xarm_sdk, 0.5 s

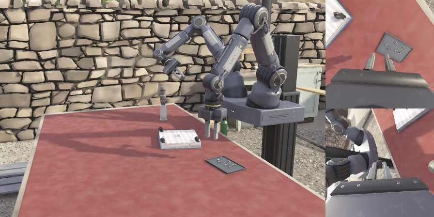R 333 -306 275, -38 73 -57, 67 -20 -71, 16. L 431 332 113, 0 0 -100, -55 83 -1, 28. Base. Camera 980 1454 531, -28 -93 -24, -96 29 -2
right.set_servo_cartesian([332.9, -306.3, 274.9, -128.5, -24.6, 45.9])
right.set_gripper_position(124)
left.set_servo_cartesian([431.0, 331.9, 113.0, -179.7, 0.0, -146.4])
left.set_gripper_position(216)
base.move(0.0, 0.0, 0.0)

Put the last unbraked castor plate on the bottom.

right.set_servo_cartesian([357.2, -188.5, 279.6, -119.2, 8.4, 27.6])
right.set_gripper_position(0)
left.set_servo_cartesian([431.2, 332.1, 112.9, -179.7, 0.0, -146.4])
base.move(0.0, -0.1, 0.0)
